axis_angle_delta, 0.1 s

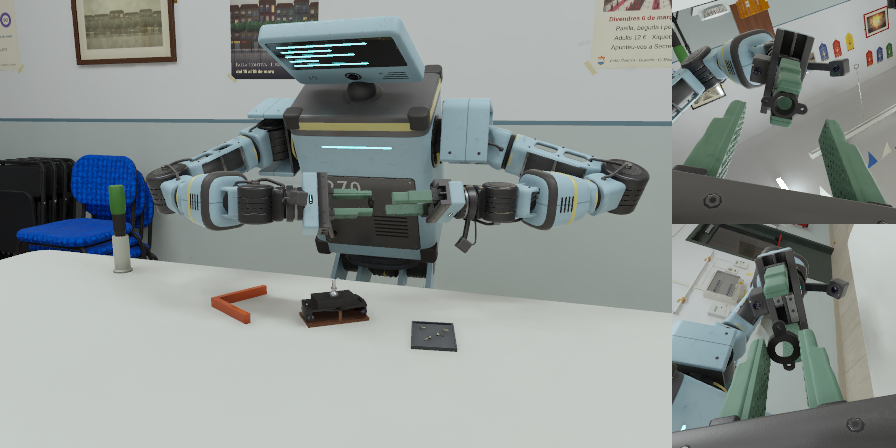R 414 90 225, -42 91 -1, 45 20 -87, 24. L 390 142 223, 42 -91 0, 79 36 50, 57. Base. Camera 1408 363 397, -93 -31 -20, -32 95 0

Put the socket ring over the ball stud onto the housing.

right position: 0.3 -0.5 -0.3; rotation: -0.44 -0.90 0.08 3.4; gripper: 0.9
left position: -0.8 1.5 -0.7; rotation: -0.60 0.22 0.77 0.1
base: 0.0 0.0 0.0
